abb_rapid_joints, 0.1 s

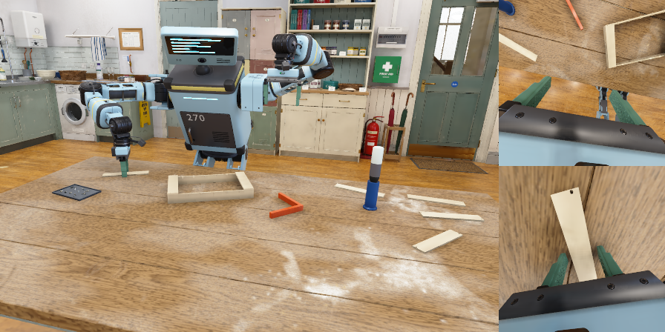R joints 124 50 -112 113 84 -71 126, 465 -243 12, 0 0 -100, 89 46 0, 56. L joints 21 116 33 107 121 -101 30, 399 420 339, 0 0 -100, 0 -100 0, 110. Torso joints 351. Base. Camera 1670 596 491, -93 -22 -31, -23 97 2
T_ROB_R: MoveAbsJ [123.7,49.9,-111.7,112.9,83.7,-71.2,126.4], vmax, fine, tool0;
T_ROB_R: g_MoveTo 56.2;
T_ROB_L: MoveAbsJ [20.6,115.5,33.0,106.9,120.8,-101.3,29.8], vmax, fine, tool0;
T_ROB_L: g_MoveTo 110.0;
Set_torso [350.8];
Set_base [0.0,0.0,0.0];

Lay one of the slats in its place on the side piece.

T_ROB_R: MoveAbsJ [123.7,50.0,-111.7,112.8,83.7,-71.2,126.3], vmax, fine, tool0;
T_ROB_R: g_MoveTo 16.2;
